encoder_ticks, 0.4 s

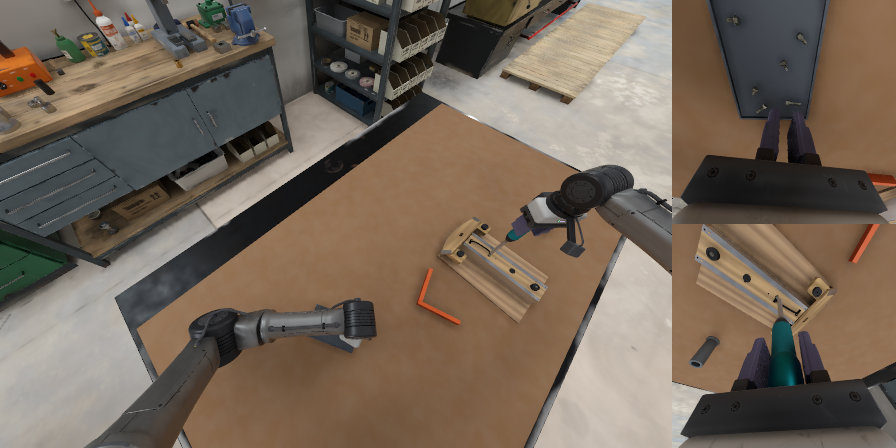R joints 73 70 -78 89 84 -84 19, 513 -500 246, 3 1 -100, 0 100 1, 36. L joints 36 10 -82 107 37 -100 -31, 293 -52 42, 0 0 -100, 88 -48 0, 14. Torso joints 388. Base. Head 0 60. Camera 227 0 760, 50 0 -87, 0 -100 0
2877,2847,1161,3065,3006,1091,2262,36,2453,2167,1114,3265,2473,913,1699,14,388,0,0,2048,2049,2730

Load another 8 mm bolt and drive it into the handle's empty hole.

2878,2847,1161,3065,3006,1089,2262,0,2453,2167,1114,3265,2473,913,1698,14,388,0,0,2048,2049,2730
